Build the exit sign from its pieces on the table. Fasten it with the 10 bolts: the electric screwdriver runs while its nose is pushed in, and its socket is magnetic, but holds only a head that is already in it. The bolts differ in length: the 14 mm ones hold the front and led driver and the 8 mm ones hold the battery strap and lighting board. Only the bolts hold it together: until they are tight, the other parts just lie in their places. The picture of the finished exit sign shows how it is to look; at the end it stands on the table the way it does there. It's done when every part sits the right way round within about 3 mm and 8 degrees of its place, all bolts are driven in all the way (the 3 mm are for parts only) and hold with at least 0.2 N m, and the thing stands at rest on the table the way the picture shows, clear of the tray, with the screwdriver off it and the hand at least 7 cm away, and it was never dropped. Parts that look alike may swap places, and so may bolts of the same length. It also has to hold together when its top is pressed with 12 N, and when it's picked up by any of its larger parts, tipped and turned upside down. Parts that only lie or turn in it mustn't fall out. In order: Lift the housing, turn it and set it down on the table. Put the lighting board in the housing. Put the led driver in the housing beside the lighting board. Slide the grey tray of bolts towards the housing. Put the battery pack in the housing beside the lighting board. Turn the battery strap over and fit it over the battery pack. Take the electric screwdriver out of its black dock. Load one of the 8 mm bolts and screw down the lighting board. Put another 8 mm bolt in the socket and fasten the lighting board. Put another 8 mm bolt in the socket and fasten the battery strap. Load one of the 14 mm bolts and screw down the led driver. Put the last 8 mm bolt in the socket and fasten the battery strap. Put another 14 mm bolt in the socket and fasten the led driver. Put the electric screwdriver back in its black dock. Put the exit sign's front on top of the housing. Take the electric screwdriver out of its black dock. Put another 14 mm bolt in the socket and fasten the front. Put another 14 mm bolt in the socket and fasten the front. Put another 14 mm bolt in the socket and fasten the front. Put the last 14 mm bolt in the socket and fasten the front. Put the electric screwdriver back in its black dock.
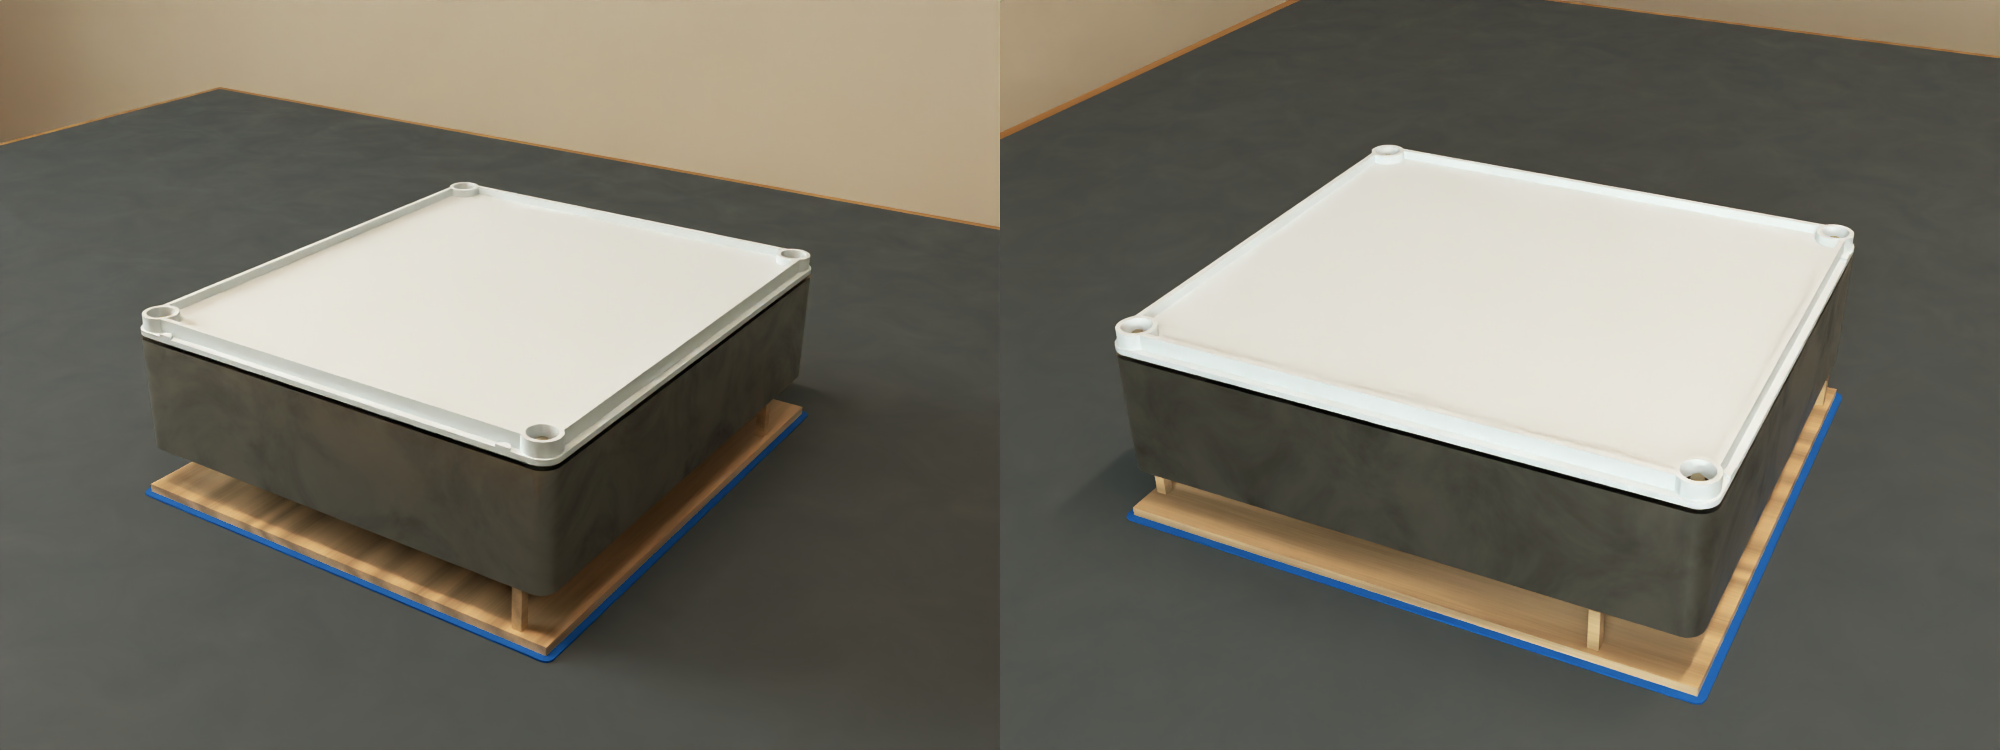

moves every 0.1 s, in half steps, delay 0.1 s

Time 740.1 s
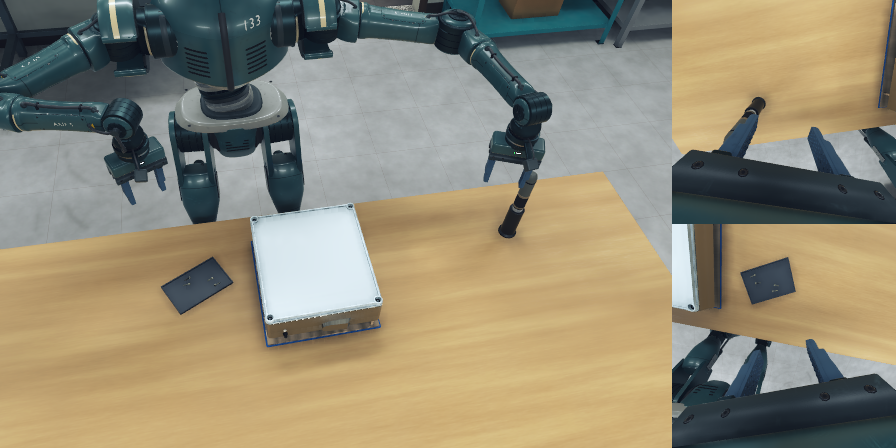C552 R405742456499600500420499440060e331692470 L609744476500600499402500521070e577690544

R500500500 L579500540500514498500
L563502530502510498500
L542500520500506500500
L521502510
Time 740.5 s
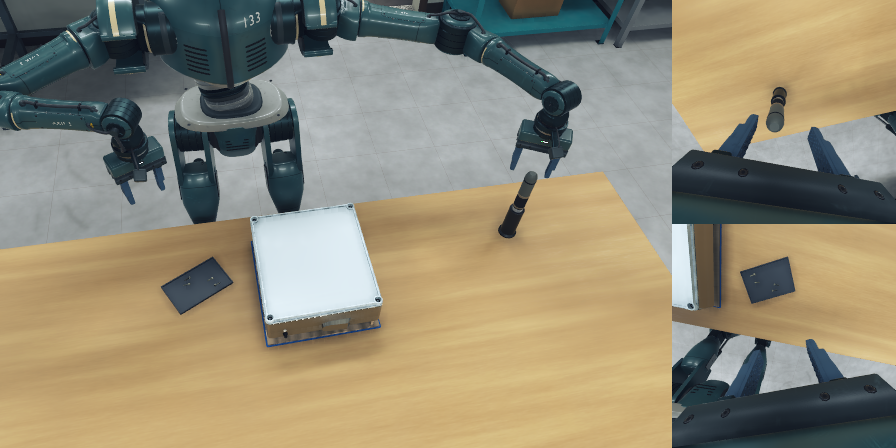C552 R404742456499600500420499440060e331691470 L626744484500600500404500529070e576689541

L510500505500502498500
hold
hold
hold
